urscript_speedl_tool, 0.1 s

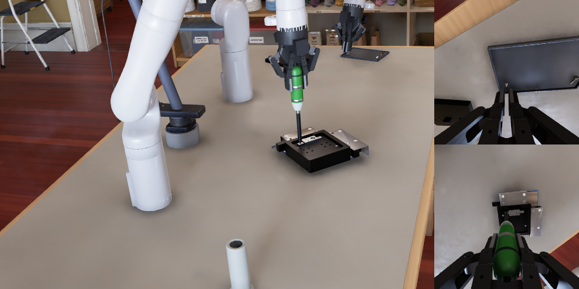R 128 630 1589, 0 100 -3, 95 1 32, 31. L 381 812 2340, -24 94 -25, 72 0 -70, 6. Camera 851, -5 44 90, 99 12 0

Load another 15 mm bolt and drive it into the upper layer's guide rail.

speedl(in_tool([0.002, 0.001, 0.006, 0.00, 0.00, 0.00]), a=5) # right
rq_move(254) # right
speedl(in_tool([-0.001, -0.003, 0.016, 0.00, 0.00, 0.00]), a=5) # left
rq_move(231) # left
